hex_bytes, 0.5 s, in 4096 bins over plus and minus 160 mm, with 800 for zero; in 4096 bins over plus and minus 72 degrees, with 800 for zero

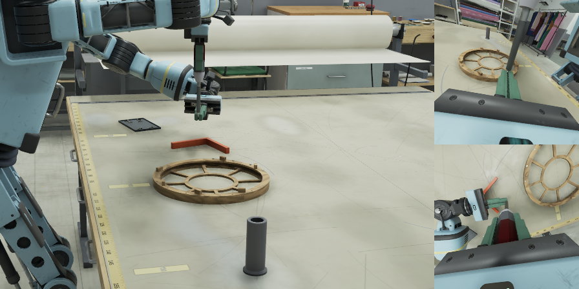R -44 344 2016, 0 100 0, 1 0 -100, 32. L -44 499 2025, -11 14 -98, -99 0 11, 2. Base. Camera 620, 1 28 96, 100 -2 0

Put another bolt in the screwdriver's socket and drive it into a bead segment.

7F17FF8057FE802E04FFF800800800800800800FFF800800800
